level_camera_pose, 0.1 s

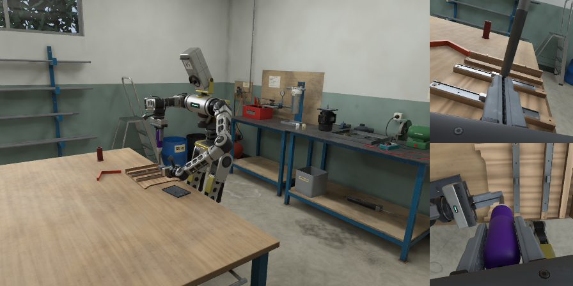R -321 433 1764, -1 100 -1, -72 0 70, 34. L -314 613 1760, -71 7 70, 71 0 71, 2. Base. Camera 708, 1 25 97, 100 -3 0
R420608691499600499428500570034 L421653690429507570571500571002 B500500500

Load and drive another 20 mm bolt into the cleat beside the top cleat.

R420609691499600499428500570024 L421653690429506570571500571000
